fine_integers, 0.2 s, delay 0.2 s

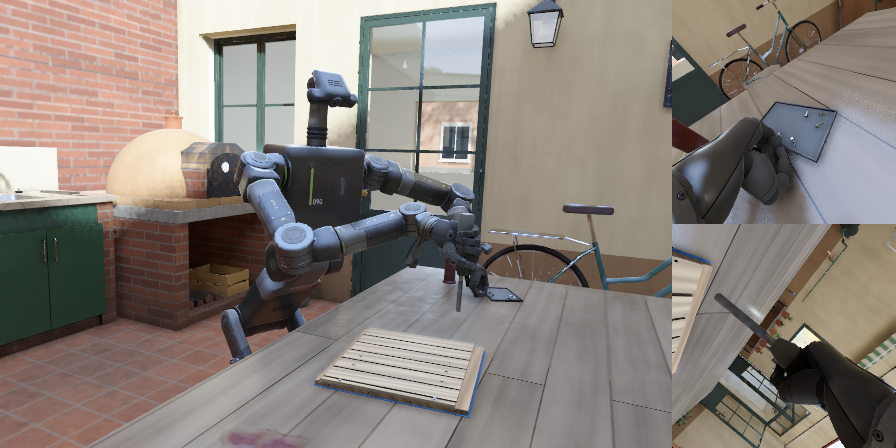R 642 -47 985, 75 -65 -11, 63 76 -18, 0, tips 35 63 103, 20 37 70, 6 35 70, -9 31 65, -21 29 64. L 370 407 757, 22 12 -97, 22 -97 -7, 0, tips 18 -40 105, 19 -51 106, 7 -44 70, -9 -40 62, -21 -39 56. Base. Camera 1284 -922 1198, -77 62 -14, 62 78 3
64225,-4685,98497,4553,16605,-6688,0,3537,6342,10252,2001,3661,6988,552,3513,6970,-893,3063,6543,-2113,2928,6379,36979,40676,75677,-30114,-3211,-3562,0,1782,-3982,10541,1945,-5061,10627,668,-4362,6996,-946,-4019,6206,-2087,-3932,5629,0,0,0

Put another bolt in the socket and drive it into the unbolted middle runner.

64204,-4675,98552,4571,16671,-6671,0,3473,6532,10131,2171,4558,5484,607,4214,5673,-1021,4264,5249,-2248,4121,4781,37012,40681,75590,-30129,-3199,-3556,0,1782,-4283,10346,1944,-4956,10539,571,-4365,6906,-1046,-4119,6106,-2125,-4003,5563,0,4,0
